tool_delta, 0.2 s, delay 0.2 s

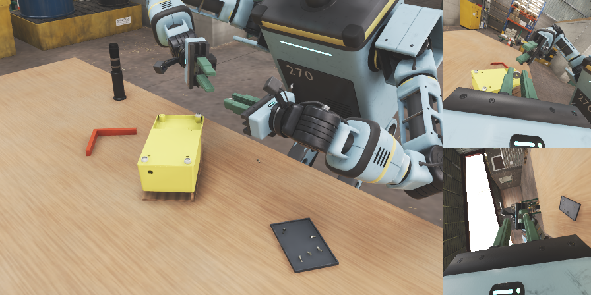R -27 360 910, 34 8 -94, -6 100 6, 28. L 27 382 844, -71 5 71, 69 -20 70, 16. Base. Camera 656, 0 51 86, 100 0 0

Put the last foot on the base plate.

R499499500500500500500 L517513527498515522495 B500500500
